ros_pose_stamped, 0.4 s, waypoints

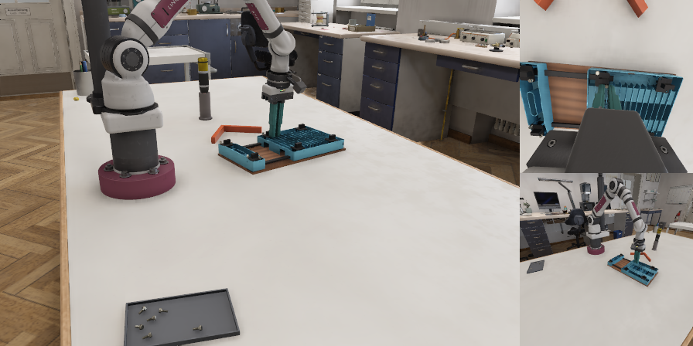R 399 120 806, -2 10 -99, 98 22 0, 6. Camera -106 -1009 1186, 35 86 -38, 93 -38 0
pose: {position: {x: 0.3994, y: 0.1195, z: 0.8065}, orientation: {x: -0.624, y: -0.779, z: -0.033, w: 0.042}}
gripper: {position: 0.0061}

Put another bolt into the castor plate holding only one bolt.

pose: {position: {x: 0.3997, y: 0.1205, z: 0.8065}, orientation: {x: -0.624, y: -0.779, z: -0.033, w: 0.041}}
gripper: {position: 0.0101}
